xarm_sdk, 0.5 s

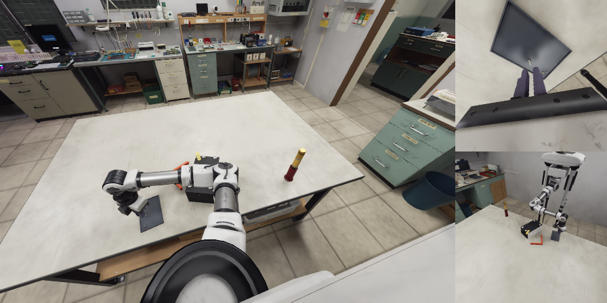R 608 257 52, -7 5 -100, -58 -82 0, 10. Base. Head -17 47. Camera 247 -23 718, 66 -20 -73, -29 -96 0
arm.set_servo_cartesian([607.8, 256.7, 52.3, -179.8, 4.8, -35.4])
arm.set_gripper_position(77)
base.move(0.0, 0.0, 0.0)
head.move(-17.1, 46.6)

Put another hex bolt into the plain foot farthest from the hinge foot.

arm.set_servo_cartesian([620.7, 249.4, 34.5, -179.8, 4.8, -36.1])
head.move(-17.0, 46.6)
